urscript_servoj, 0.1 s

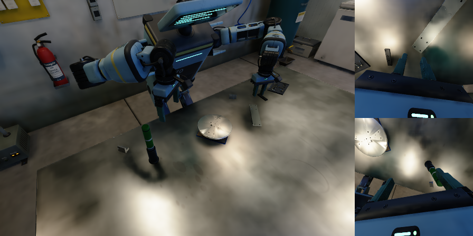R joints 147 55 -92 104 109 -104 16, 481 -295 265, 0 0 -100, 58 -82 0, 110. L joints 142 59 -114 118 -85 79 38, 458 286 88, 0 0 -100, -32 -95 0, 36. Torso joints 327. Base. Camera 934 -509 674, -65 35 -68, 52 86 -5
servoj([2.5642, 0.9604, -1.5974, 1.8139, 1.8987, -1.8228, 0.2785]) # right
rq_move(0) # right
servoj([2.4747, 1.0253, -1.9905, 2.0600, -1.4792, 1.3768, 0.6589]) # left
rq_move(173) # left
set_torso([0.327])
set_base([0.000, 0.000, 0.0000])

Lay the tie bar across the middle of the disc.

servoj([2.5671, 0.9589, -1.5959, 1.8120, 1.8994, -1.8247, 0.2789]) # right
servoj([2.4622, 1.1403, -2.0037, 2.0409, -1.5143, 1.3898, 0.6226]) # left
rq_move(171) # left
